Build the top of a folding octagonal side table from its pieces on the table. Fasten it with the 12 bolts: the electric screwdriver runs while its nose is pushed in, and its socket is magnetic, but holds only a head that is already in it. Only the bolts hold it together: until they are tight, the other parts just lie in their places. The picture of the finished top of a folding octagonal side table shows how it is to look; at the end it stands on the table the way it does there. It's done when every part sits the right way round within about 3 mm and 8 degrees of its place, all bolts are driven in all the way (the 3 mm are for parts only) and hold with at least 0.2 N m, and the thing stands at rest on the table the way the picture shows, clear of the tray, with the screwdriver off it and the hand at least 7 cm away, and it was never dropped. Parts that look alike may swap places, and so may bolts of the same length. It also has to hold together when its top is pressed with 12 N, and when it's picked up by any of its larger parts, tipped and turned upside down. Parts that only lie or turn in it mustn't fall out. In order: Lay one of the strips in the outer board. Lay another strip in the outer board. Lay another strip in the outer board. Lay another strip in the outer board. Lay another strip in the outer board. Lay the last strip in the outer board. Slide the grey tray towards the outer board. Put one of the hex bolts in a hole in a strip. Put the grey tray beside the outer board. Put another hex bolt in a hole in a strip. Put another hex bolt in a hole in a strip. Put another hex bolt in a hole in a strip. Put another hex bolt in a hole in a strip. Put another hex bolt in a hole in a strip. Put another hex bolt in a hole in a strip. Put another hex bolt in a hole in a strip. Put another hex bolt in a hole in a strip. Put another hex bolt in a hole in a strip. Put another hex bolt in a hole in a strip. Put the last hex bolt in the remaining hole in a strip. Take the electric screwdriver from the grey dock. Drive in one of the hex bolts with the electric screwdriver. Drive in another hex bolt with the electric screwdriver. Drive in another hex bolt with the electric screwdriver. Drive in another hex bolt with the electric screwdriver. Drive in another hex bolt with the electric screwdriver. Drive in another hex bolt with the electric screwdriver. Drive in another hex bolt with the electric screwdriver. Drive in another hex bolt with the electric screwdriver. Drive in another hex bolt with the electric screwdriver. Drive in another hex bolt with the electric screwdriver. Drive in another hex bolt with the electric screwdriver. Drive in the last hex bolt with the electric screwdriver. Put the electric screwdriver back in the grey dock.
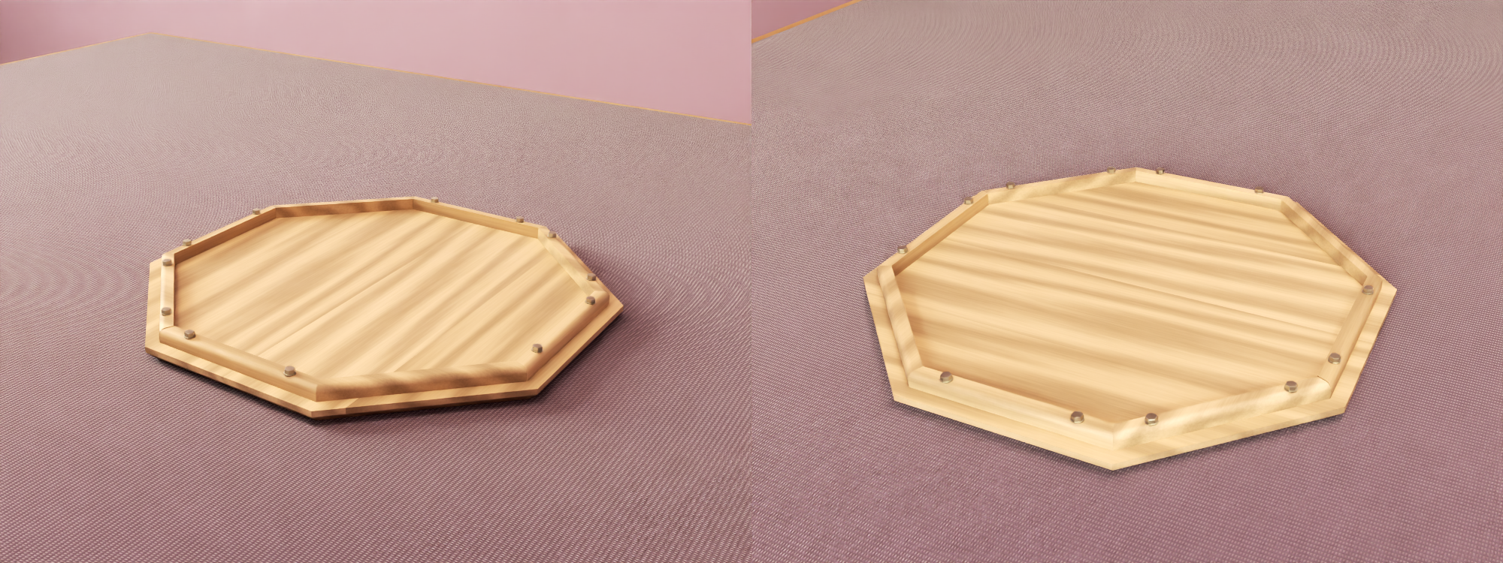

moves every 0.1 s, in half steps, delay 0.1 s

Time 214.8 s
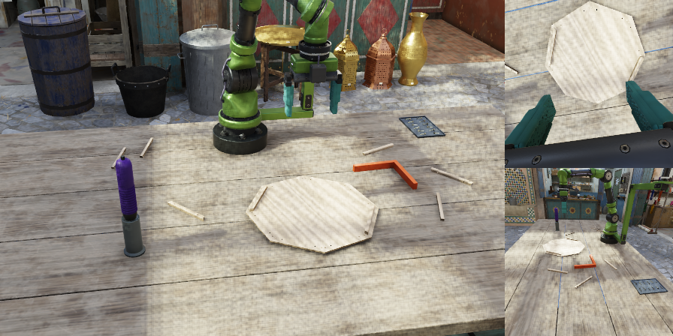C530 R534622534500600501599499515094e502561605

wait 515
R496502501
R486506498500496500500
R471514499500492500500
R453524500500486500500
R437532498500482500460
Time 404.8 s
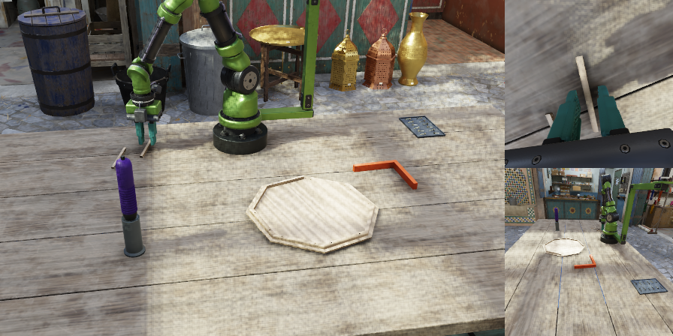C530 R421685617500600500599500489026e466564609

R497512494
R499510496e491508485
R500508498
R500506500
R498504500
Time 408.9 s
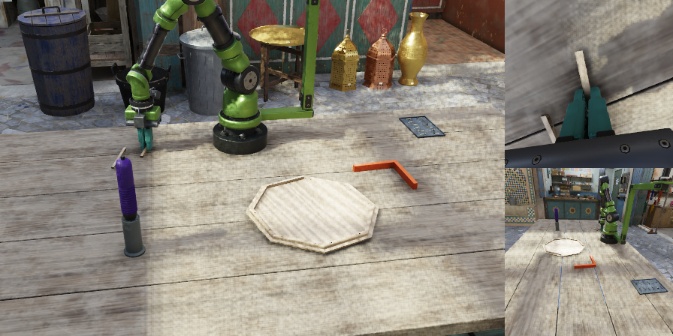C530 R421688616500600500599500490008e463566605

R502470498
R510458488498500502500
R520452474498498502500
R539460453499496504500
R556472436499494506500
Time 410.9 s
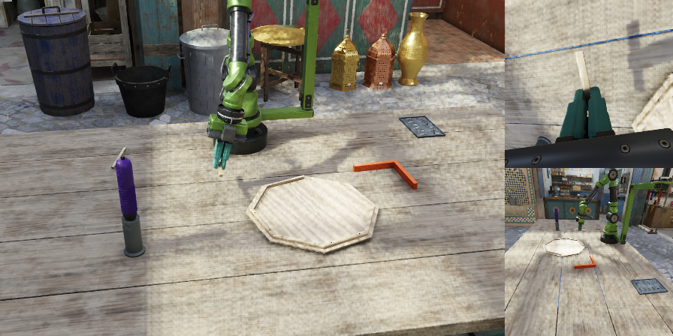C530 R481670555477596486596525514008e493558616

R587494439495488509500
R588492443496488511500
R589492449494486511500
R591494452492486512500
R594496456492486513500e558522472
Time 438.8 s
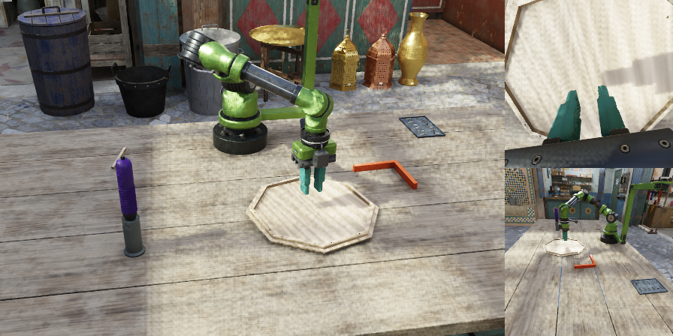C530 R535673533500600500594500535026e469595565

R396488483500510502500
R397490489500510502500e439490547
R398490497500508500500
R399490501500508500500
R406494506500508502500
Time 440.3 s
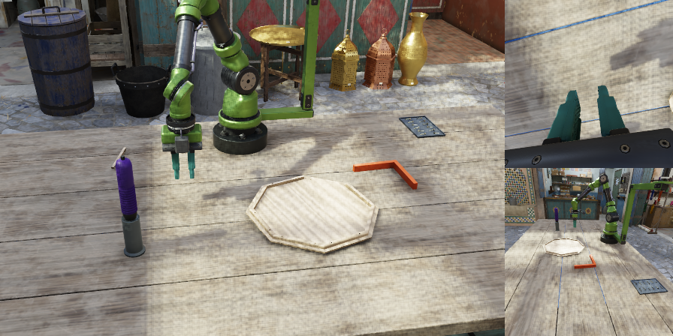C530 R456670545500600500599500511026e466565605

R415506565500508500500
R420506568500508500500
R423510574502508502500
R425514575502508502500
R427514575500508500500
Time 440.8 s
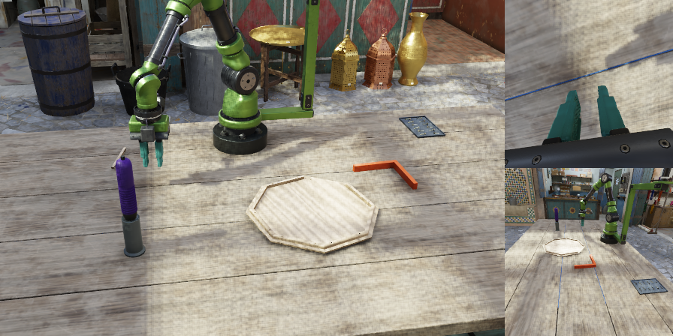C530 R434672563500600500600500503026e469563610

R430514577500506500500e493504495
R432514580502506500500e490506491
R435512582502506500500e485508492
R433512584500508502500e481510493
R436512581500508502500e476512490
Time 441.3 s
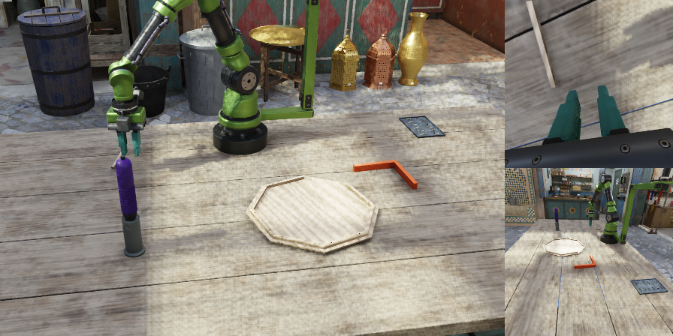C530 R415676585501600500600499496026e466564609

R445514574e472514488
R459520559502504500500e471516485
R476528538e475518482
R489530520
R495526509e487512482
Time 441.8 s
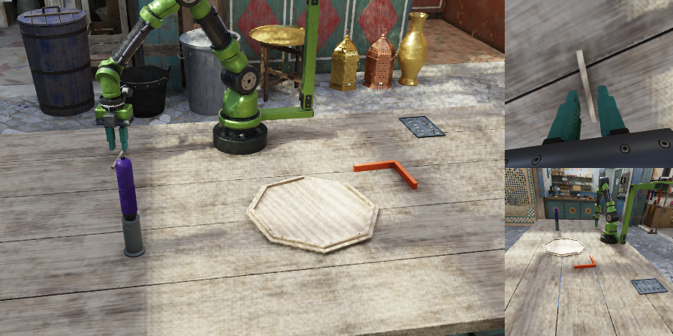C530 R404681600500600500600500492026e459568606

R498518502
hold
hold
hold
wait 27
R499506494
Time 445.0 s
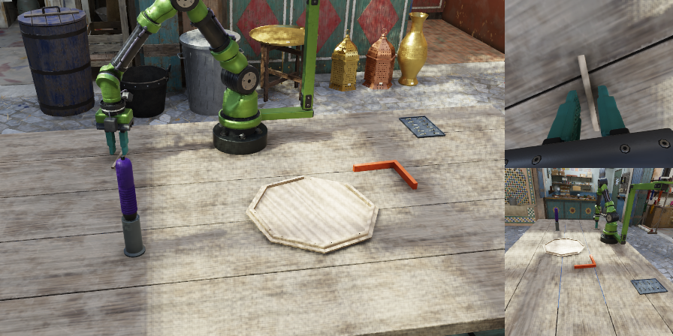C530 R403684601500600500600500492026e456570603

R500510490e497508484
R501512492
R499512494e497508484
R500510498
R500508500e498506486
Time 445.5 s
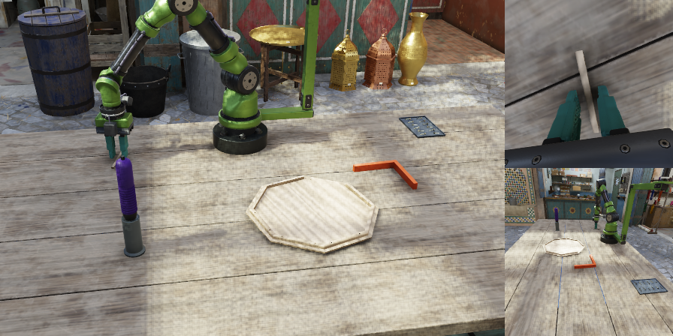C530 R403687599500600500600500492026e456572600

R500506500
R500504500e500506490
hold
R500502500
hold
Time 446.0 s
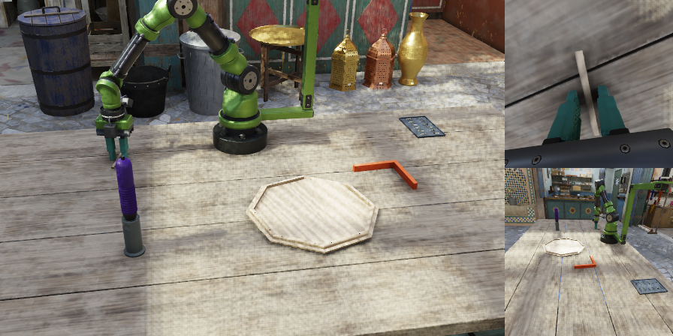C530 R403688599500600500600500492026e456573597

R500500500500500500474
Re503502493
R500500502
hold
hold
hold
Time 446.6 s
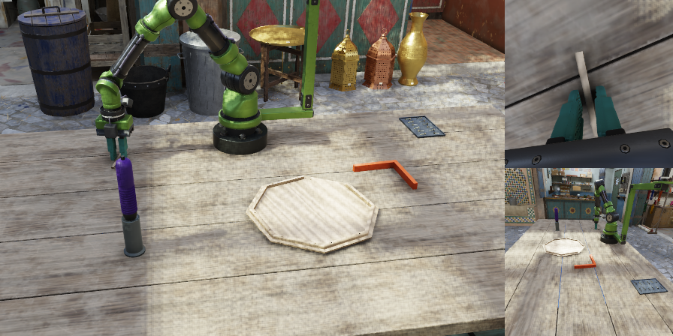C530 R403688599500600500600500492013e456573597

hold
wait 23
R500494500
R500482500
R503468495
R512456486498500502500
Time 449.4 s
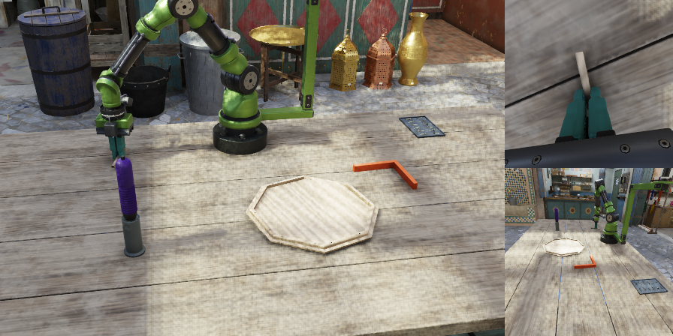C530 R403687599500600500600500492008e457572597

R526454471498496502500
R545462454499494504500
R561472439497492507500
R569482430495492509500
R573488427495492509500
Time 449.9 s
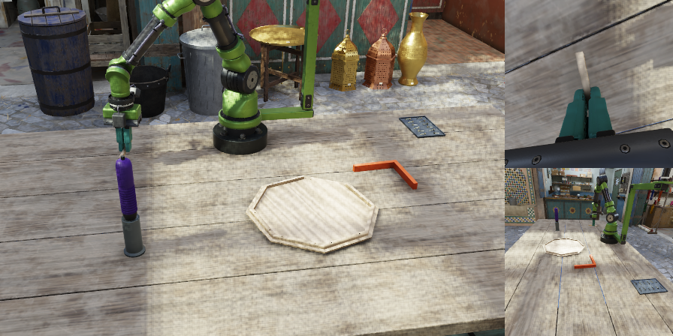C530 R413676590496600499600504496008e470565601

R575492429495490509500
R578492432495490507500
R580492434495490507500
R582490434493490509500
R583490436493488509500
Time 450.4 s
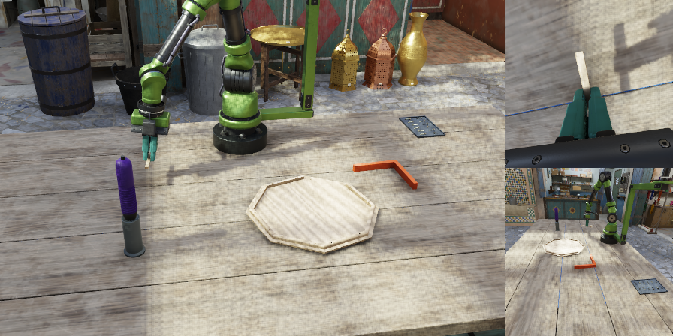C530 R433673571488599494599512505008e484560606

R583490438493488509500
R584490442493490509500
R586490443493490509500
R586490443493488509500
R586490445494488511500
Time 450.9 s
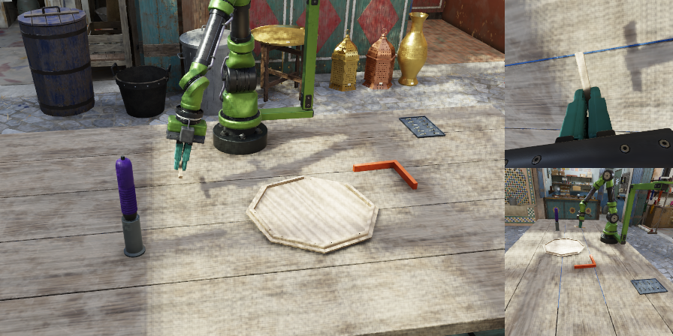C530 R456671554479597487596523514008e492559610

R589492449494488511500e541504491
R593494452494488511500
R596494456494488511500
R597494462494488511500
R598494466494486511500
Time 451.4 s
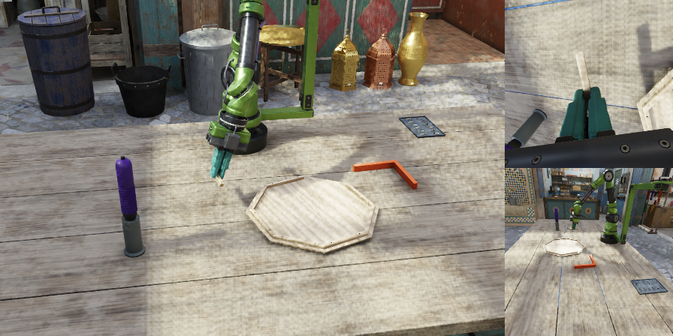C530 R481669540470593479591534524008e503560608

R601496471494484513500
R604496477494486513500
R605498483492486513500
R602500489492484513500
R599502498492484513500e542518499
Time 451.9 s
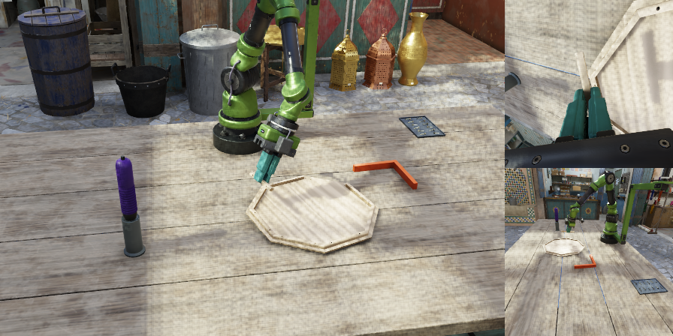C530 R509667533462587469582547532008e518564607

R600502506494484513500e530516495
R599504512494484513500e527516491
R598508518492484515500e533520492
R597510524492484515500e537524492
R596508529492484513500e535524490
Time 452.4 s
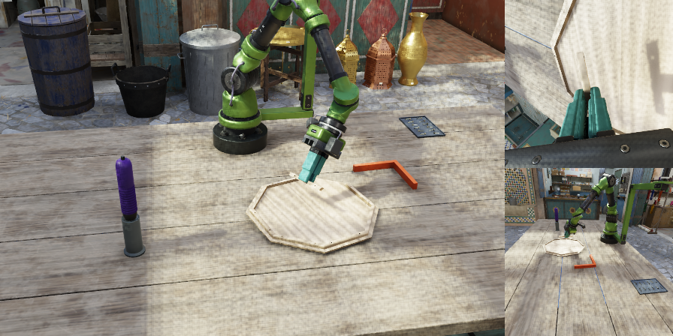C530 R536668535456579457569560540008e528569606

R593508533492484513500e533526489
R590508542494486513500e535528490
R587510550494486513500e540532495
R586510555494486513500e540534497
R584508557494486513500e540538495
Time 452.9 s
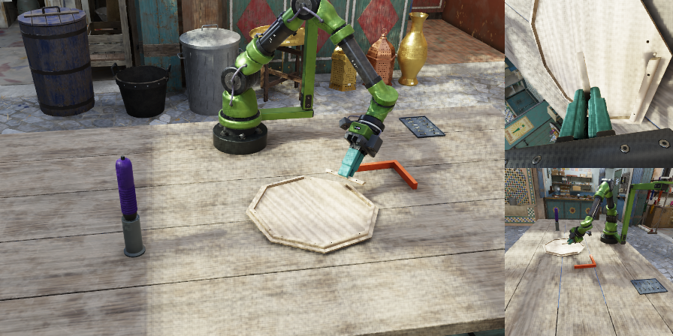C530 R561671546453570446554571545008e538577604

R581508562494486511500e540540495
R578508566494486511500e540544499
R574508569494486511500e543548505
R568510570494486511500e544552509
R560512569494488511500e542552511
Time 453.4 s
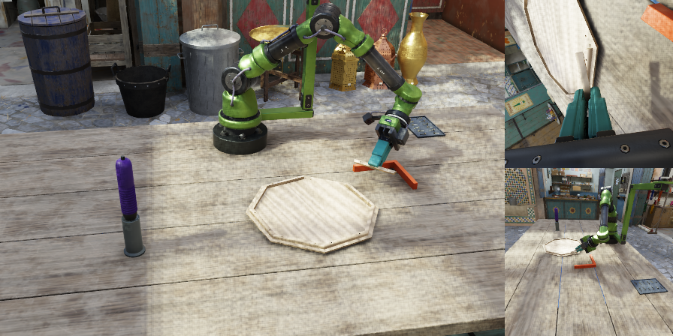C530 R583673563454561436540579547008e549588604

R551514563495490509500e538552512
R536522547497494507500e530546509
R521528531499496504500
R511528516e514530498
R505522505
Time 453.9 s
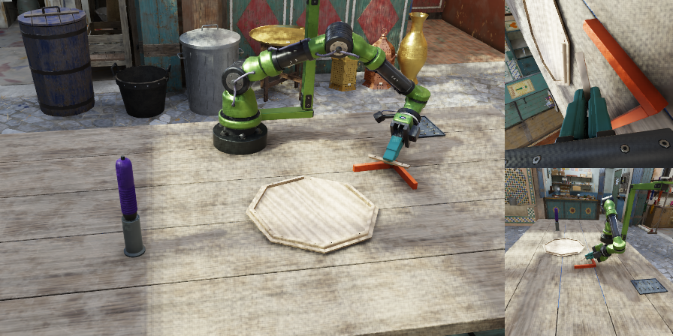C530 R595678578454555430529584546008e559601607

R502518500e504518487
R502512500
R500510500e500512490
R500506500500498500518
R500504500e500508490
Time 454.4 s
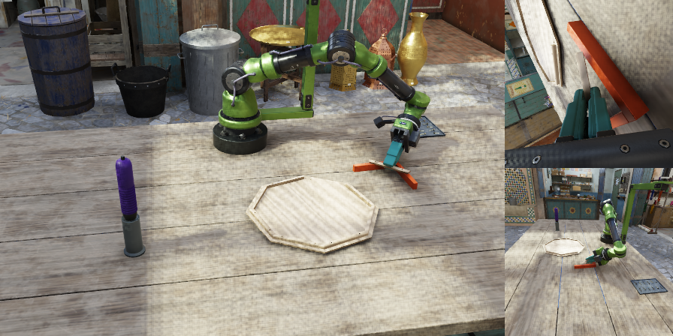C530 R596682579454555430529584546008e560606604

R500502500500500500500
hold
hold
hold
R502506502502500500500
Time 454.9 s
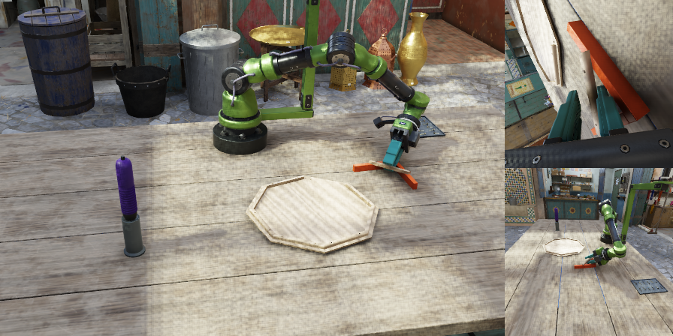C530 R596682579455555430529584546024e560606603

R502506502506500497500
R502506502511500492500
R502506502518500489500
R502504502526498486500
R500500502529500481500
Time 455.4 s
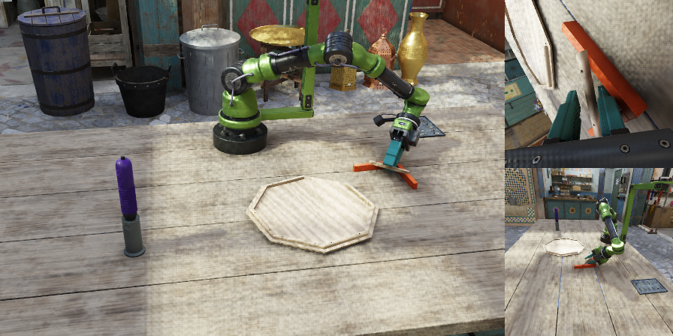C530 R596683579459565436535576555026e557605599

R502498500531500479500
R502500502533500478500e451488437
R500500502533500478500
R500500500533500480500
R502500500531500481500
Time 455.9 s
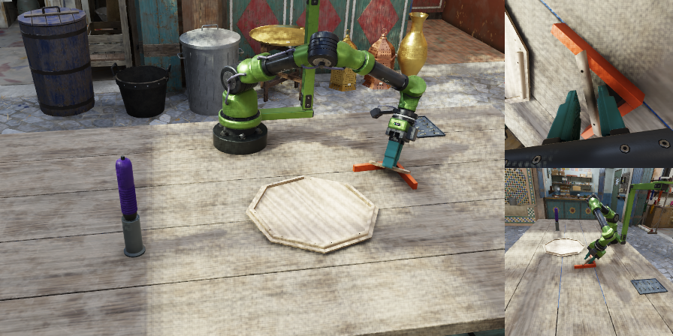C530 R596683579474587459547549574026e545600583

R502500500531500479500
R500500500533500480500
R500500502531500481500
R500500502528500483500e454522457
R502500500522500486500
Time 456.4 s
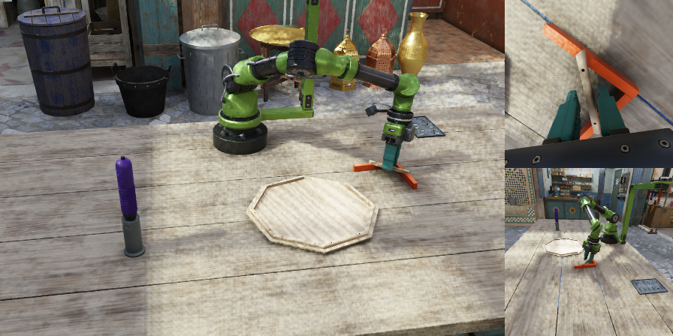C530 R597683579491599487553516583026e531601570

R502500500516500489500
R500500502511500492500
R500500500507500495500
R500500500506500497500
hold
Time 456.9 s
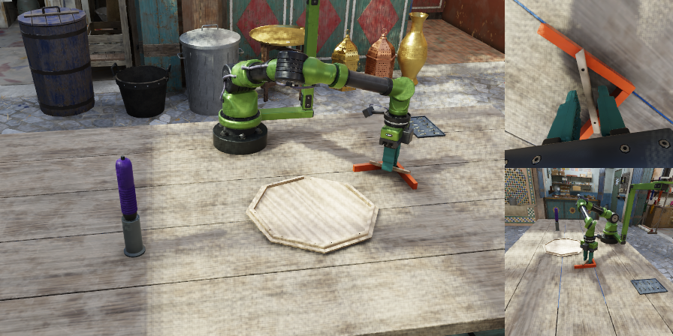C530 R597683579499600499554501584026e524605564

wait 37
R500500500500500500474
hold
hold
hold
hold
hold
hold
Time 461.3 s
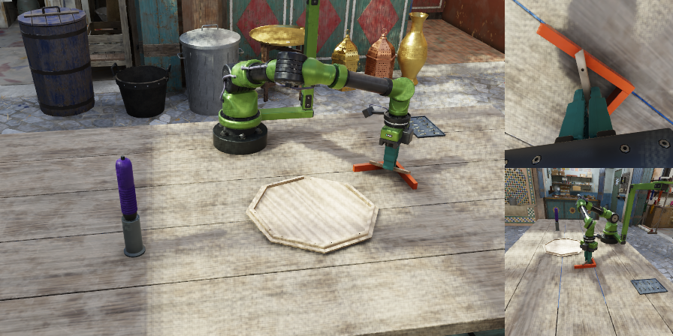C530 R597683580500600500554500584008e524605563

hold
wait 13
R500496500
R498484500
R496470499
R485458496500498500500
